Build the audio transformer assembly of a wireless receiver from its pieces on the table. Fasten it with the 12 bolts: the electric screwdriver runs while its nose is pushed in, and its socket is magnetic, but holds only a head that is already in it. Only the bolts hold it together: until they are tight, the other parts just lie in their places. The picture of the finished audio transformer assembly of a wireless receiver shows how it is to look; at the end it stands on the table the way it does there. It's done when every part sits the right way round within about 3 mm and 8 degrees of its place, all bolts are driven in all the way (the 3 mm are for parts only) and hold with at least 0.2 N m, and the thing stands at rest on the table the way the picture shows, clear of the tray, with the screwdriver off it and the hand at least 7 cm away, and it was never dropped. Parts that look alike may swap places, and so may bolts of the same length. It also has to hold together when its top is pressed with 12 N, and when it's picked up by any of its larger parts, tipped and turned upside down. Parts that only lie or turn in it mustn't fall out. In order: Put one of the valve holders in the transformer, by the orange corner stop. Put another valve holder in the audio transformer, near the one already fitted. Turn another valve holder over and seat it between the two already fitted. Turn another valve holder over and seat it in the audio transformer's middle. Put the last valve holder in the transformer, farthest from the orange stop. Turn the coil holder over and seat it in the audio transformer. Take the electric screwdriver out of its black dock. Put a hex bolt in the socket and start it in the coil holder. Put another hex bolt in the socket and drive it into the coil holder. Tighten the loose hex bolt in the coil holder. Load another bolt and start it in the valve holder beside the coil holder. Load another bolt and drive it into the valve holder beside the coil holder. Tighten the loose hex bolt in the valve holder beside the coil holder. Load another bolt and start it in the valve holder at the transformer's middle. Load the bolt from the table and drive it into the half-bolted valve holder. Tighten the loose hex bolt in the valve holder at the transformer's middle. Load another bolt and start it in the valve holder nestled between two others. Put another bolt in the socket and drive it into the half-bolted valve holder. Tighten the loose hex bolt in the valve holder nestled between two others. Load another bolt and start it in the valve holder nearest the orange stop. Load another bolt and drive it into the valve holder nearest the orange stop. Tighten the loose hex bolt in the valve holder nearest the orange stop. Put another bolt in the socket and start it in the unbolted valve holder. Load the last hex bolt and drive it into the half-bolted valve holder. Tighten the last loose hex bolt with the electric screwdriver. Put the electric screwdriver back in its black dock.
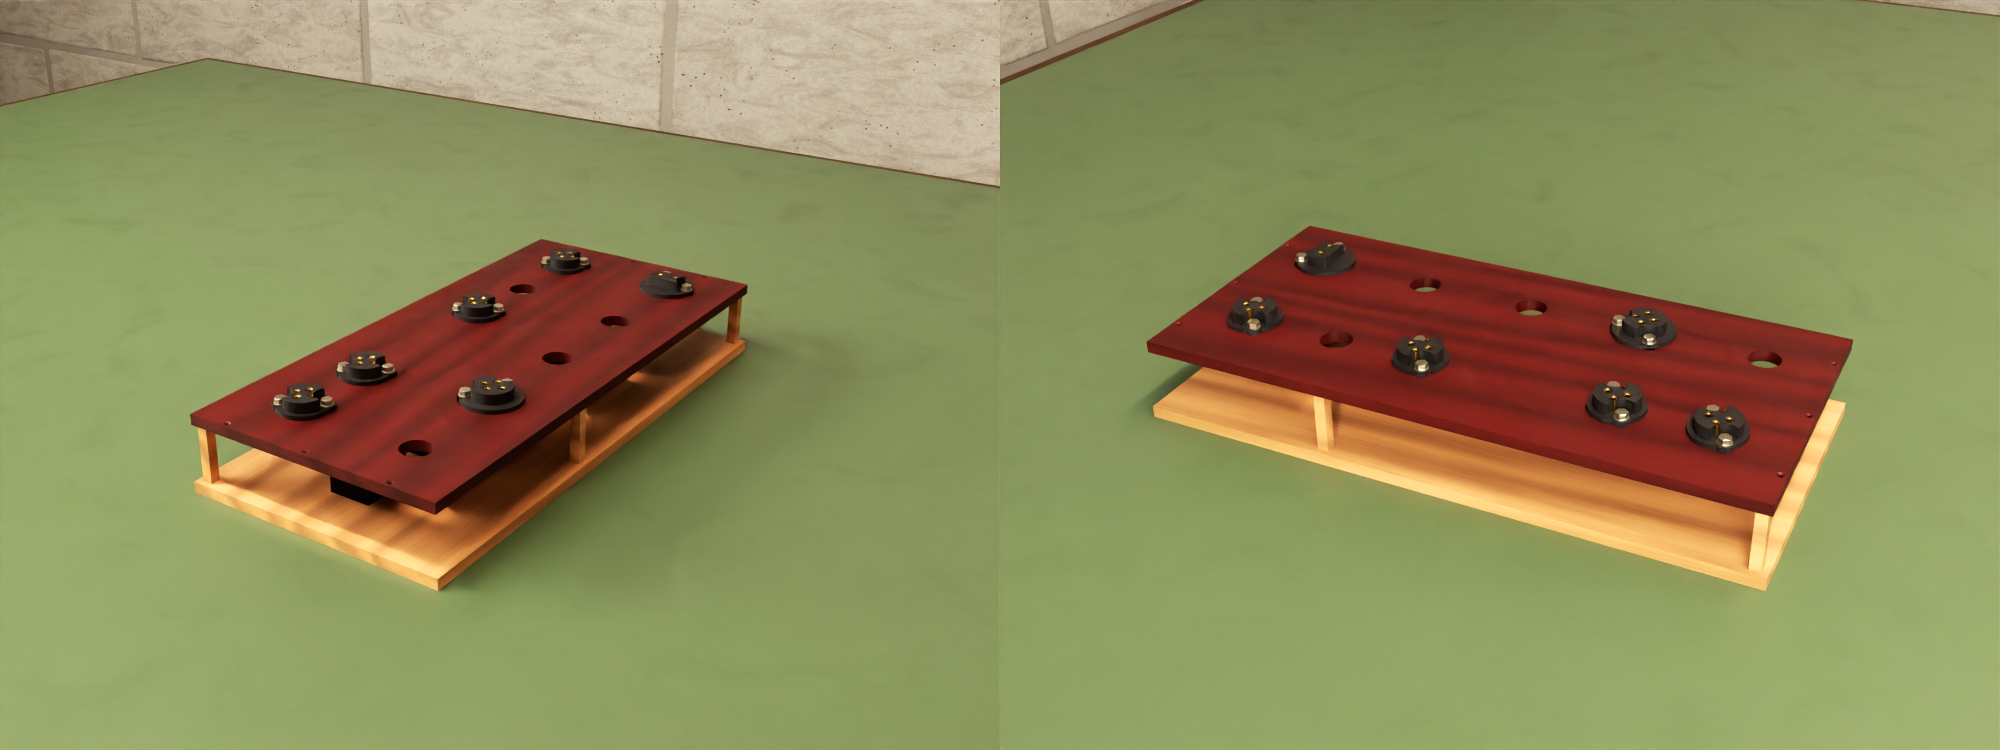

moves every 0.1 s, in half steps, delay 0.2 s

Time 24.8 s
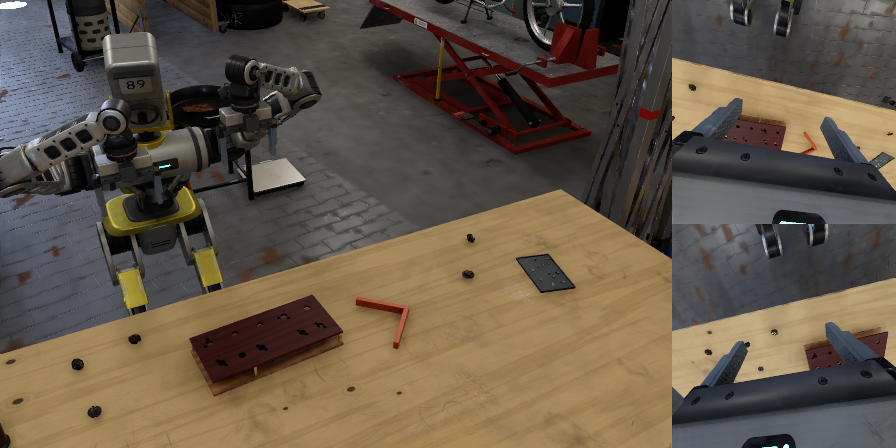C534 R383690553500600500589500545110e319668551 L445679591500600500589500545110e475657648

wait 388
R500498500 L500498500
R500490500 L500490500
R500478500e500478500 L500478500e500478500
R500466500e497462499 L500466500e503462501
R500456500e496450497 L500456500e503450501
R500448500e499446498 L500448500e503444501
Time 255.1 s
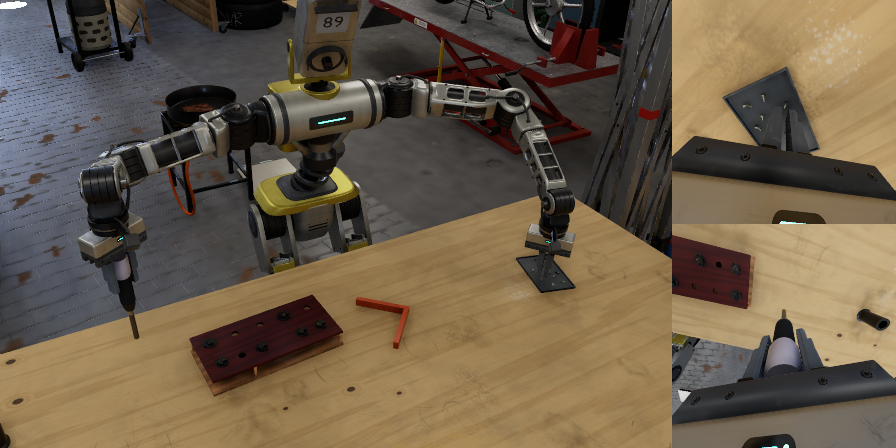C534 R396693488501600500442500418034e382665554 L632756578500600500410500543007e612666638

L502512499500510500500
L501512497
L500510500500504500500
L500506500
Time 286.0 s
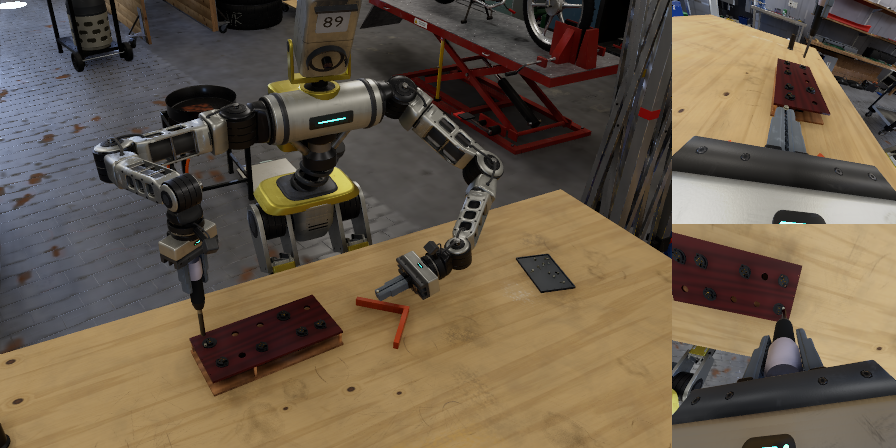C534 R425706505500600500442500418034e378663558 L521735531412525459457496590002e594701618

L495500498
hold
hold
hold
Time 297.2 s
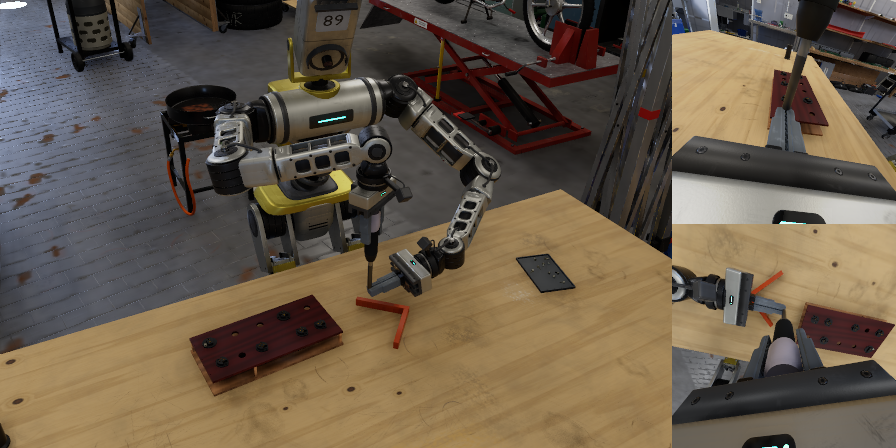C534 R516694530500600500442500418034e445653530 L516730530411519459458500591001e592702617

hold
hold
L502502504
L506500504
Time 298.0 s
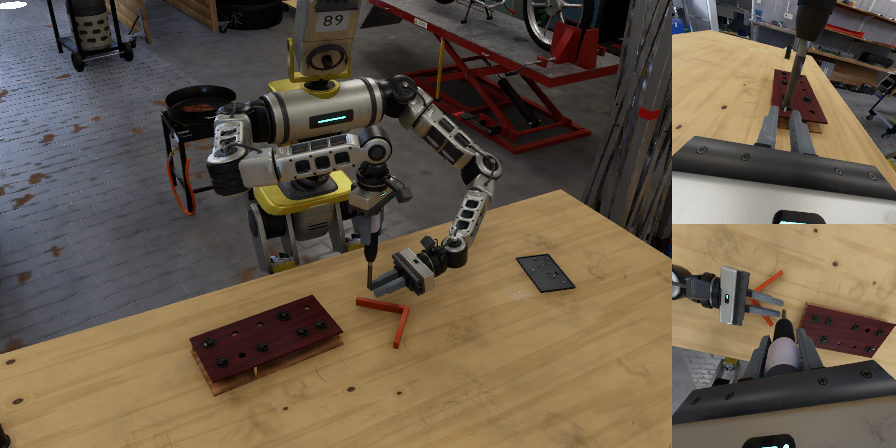C534 R516694530500600500442500418034e445653529 L518730531411519459458500591017e593702618

R458502492 L583510541517498485500
R437502487 L595512546524496481500
R419504482 L600514548528494479500
R408508481e409504510 L600518548530494476500
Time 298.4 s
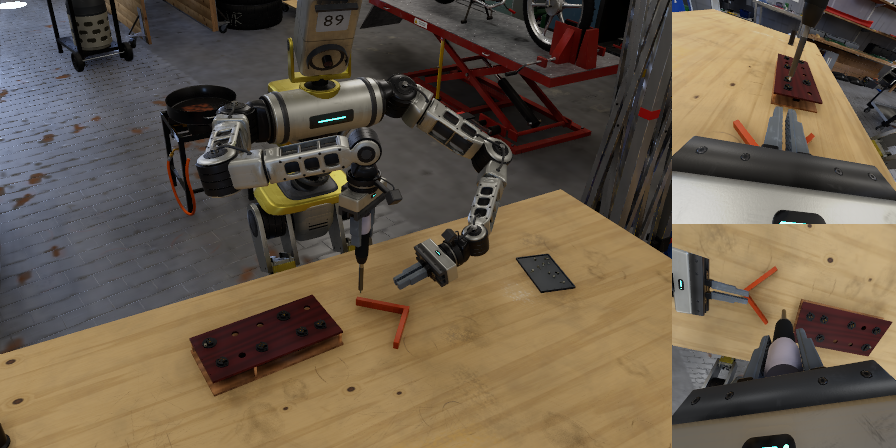C534 R509695529500600500443500418034e440654529 L534732539414531460456494590006e601696626

R402510480 L601520545531492473500e530438532
R401510476 L603516545531490473500
R398508475 L605514544529488474500
R396510476 L602520547529488474500
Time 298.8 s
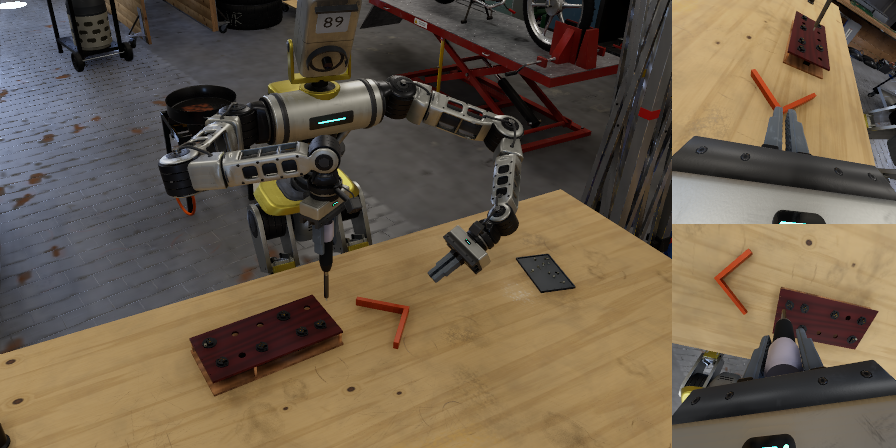C534 R489697524501600500443500418034e421655531 L557735550424554464448483584006e609683635

R398510480 L601518545529488472500
R400510483 L599518546529486472500
R400508483 L599516546527484473500
R400506483 L603514545526484471500
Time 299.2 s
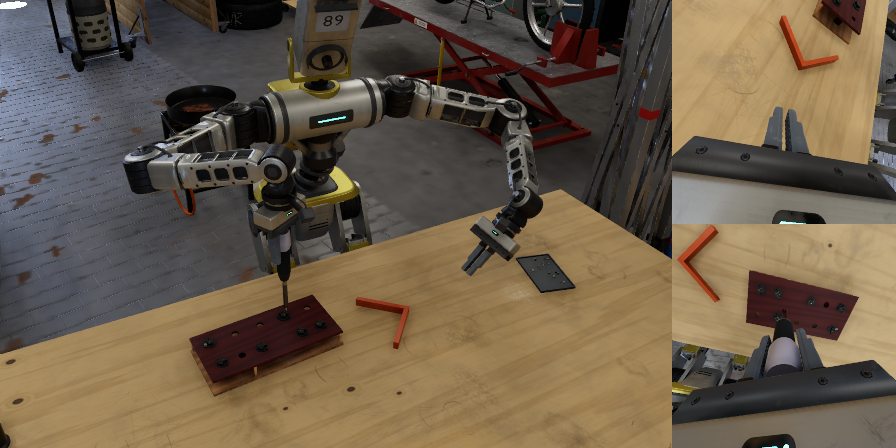C534 R467699519501600500443500418034e401658539 L579739560440575472437477574006e612675642

R400506479 L603510545525484470500e504474513
R402506475 L600510544525482470500
R411510478 L603510545523482470500
R422514483 L606514545521482470500
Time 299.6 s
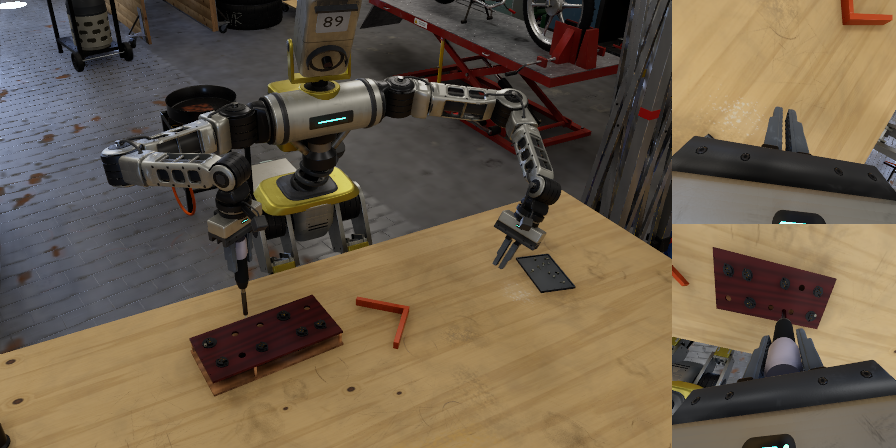C534 R445701515501600500443500418034e385661550 L601742570461590482423479560006e613669647

R436522488 L606518545521482470500
R451526491 L602518543518482469500
R470528495 L588522537515484472500
R487526497 L569532530512488479500
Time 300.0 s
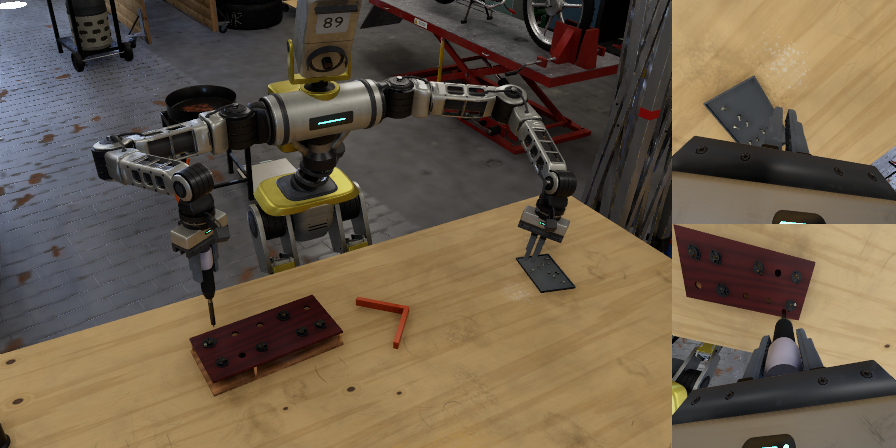C534 R430705512501600500443500418034e377662559 L621744579481598492413487547006e613667649

R497520499 L547538521508492485500
R499512503 L528538511504494491500
R501504502 L511532504502498495500e497504486
R501502502 L504522500
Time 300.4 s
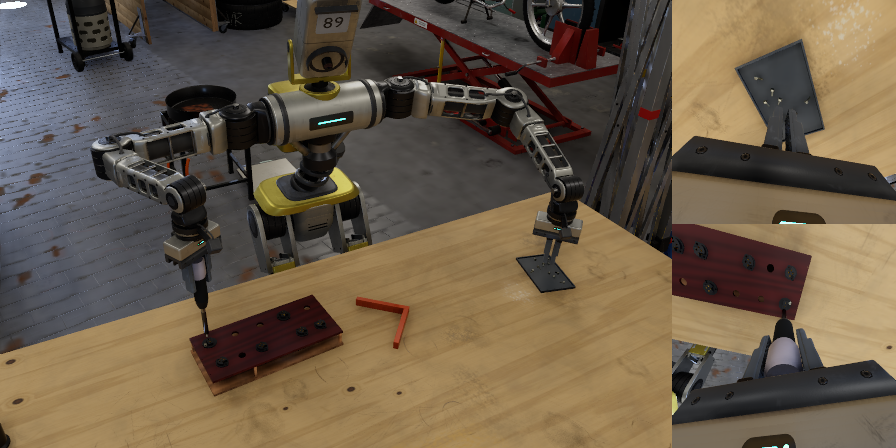C534 R426711511500600500443500418034e375663562 L637752586498600500407498537006e613669647

L502514499
hold
hold
hold
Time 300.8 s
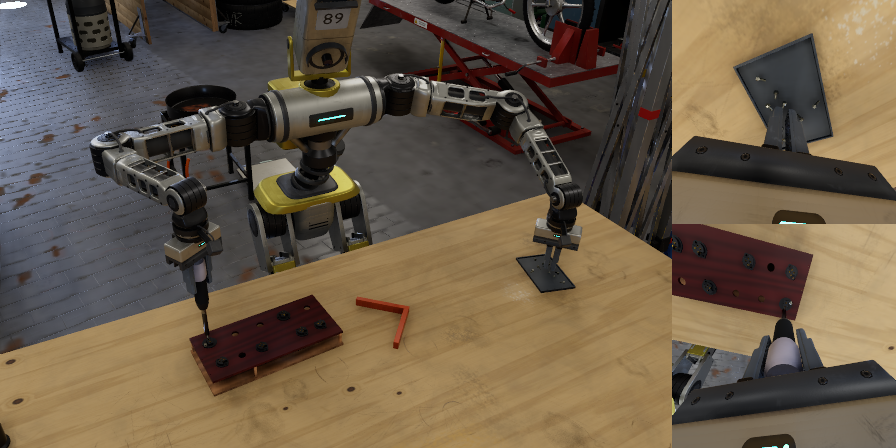C534 R426712511500600500443500418034e375661562 L638756586500600501407500537006e612670645

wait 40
L500500500500500500503
L500500500500490500500
L502502499500476500500
L502506499500472500500
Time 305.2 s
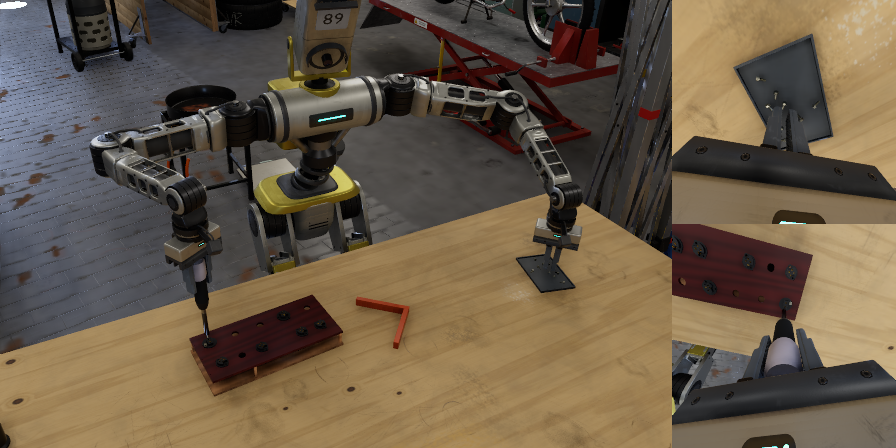C534 R426712511500600500442500418034e375661562 L638756586500600500407500536009e612670645

R499498498 L500508500500476500500
L500508500500484500500
R500500500 L500508500
R500504500 L500508500
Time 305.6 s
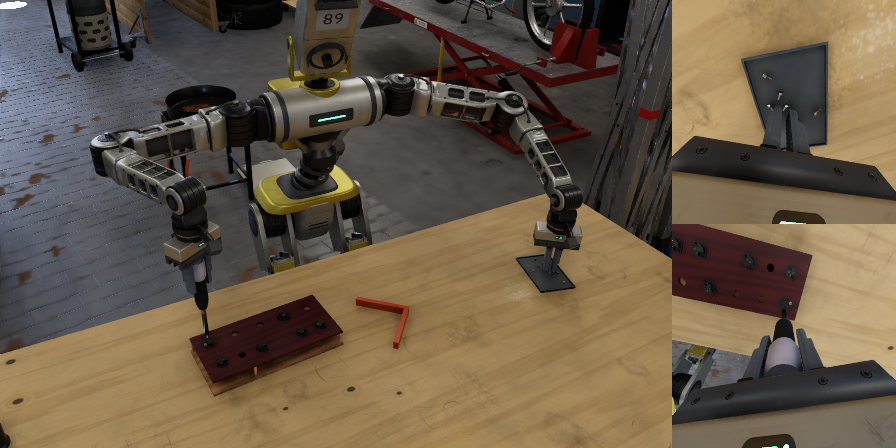C534 R426712511500600500442500418034e375661562 L638757586500600500402500520009e612670644

R500506500 L501508502
R500508500
R500510500 L500502500
R501508502
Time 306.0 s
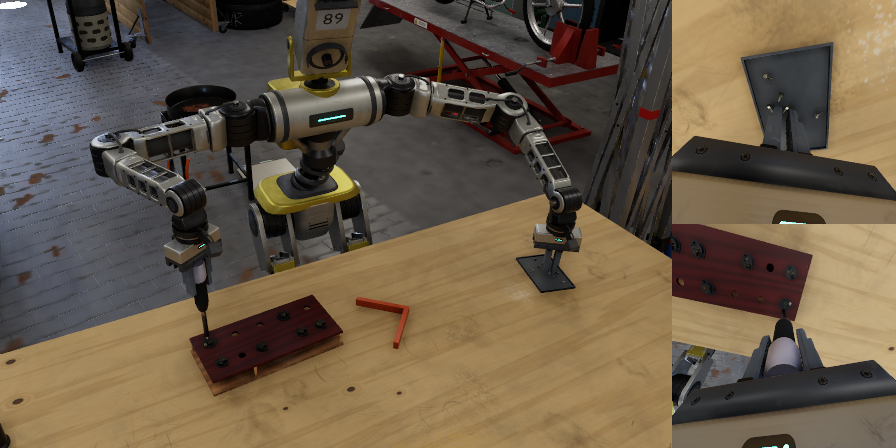C534 R426713511500600500442500418034e375661562 L639759586500600500401500517009e612671644

R503506501
R500498500
hold
hold
